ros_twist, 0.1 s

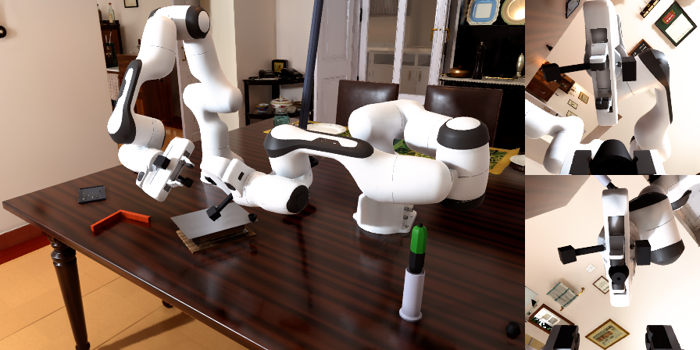R 480 -65 208, 1 100 -2, -71 2 71, 44. L 489 57 223, 2 -100 -3, 66 -1 75, 27. Camera 1250 855 632, -73 -59 -35, -63 78 -2

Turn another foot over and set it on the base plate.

right_twist: {linear: {x: 0.004, y: -0.236, z: -0.030}, angular: {x: -0.47, y: -0.08, z: 0.00}}
right_gripper: {position: 0.044}
left_twist: {linear: {x: 0.080, y: 0.121, z: 0.181}, angular: {x: 0.36, y: -0.95, z: 0.10}}
left_gripper: {position: 0.024}
